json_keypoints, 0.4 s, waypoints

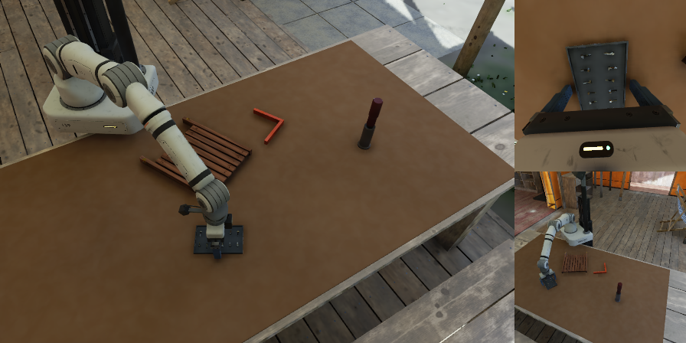R 544 526 777, -1 0 -100, -100 -5 1, 110. Base. Camera 1133 662 1849, -62 -2 -78, -4 100 1
{"arm": {"points": [544.6, 526.1, 897.2, 608.6, 528.6, 776.7, 478.9, 522.5, 777.7]}, "base": [0.0, 0.0, 0.000]}

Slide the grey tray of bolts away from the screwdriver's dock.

{"arm": {"points": [544.5, 526.0, 889.2, 608.6, 528.6, 768.8, 478.9, 522.5, 769.7]}, "base": [1.3, 0.0, 0.000]}
